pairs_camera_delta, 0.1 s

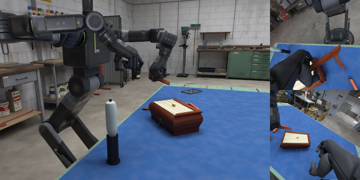R -23 -69 798, 6 88 47, 98 3 -18, 20, tips 17 23 106, 17 71 108, 7 44 74, -10 40 67, -22 39 60. L 135 -49 1101, 29 91 30, 88 -37 29, 8, tips 17 -32 106, 18 -64 107, 6 -44 64, -10 -42 57, -22 -42 51. Base. Camera 401, -1 -97 -24

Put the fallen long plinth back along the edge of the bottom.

R: position x=-1 y=+1 z=-2 rotation rx=+0.1 ry=+0.0 rz=+0.0 grip=+1 thumb thumb_x=+0 thumb_y=+0 thumb_z=+0 index index_x=+0 index_y=+0 index_z=+0 middle middle_x=+0 middle_y=+0 middle_z=-1 ring ring_x=+0 ring_y=+0 ring_z=+0 little little_x=+1 little_y=+0 little_z=-1 | L: position x=-1 y=+0 z=-2 rotation rx=+0.1 ry=+0.0 rz=+0.0 grip=-8 thumb thumb_x=+0 thumb_y=-4 thumb_z=-2 index index_x=+1 index_y=+4 index_z=-1 middle middle_x=+0 middle_y=+0 middle_z=+0 ring ring_x=+0 ring_y=+0 ring_z=+0 little little_x=+0 little_y=+0 little_z=+0 | base forward=+10 left=-31 turn_left=-0.2
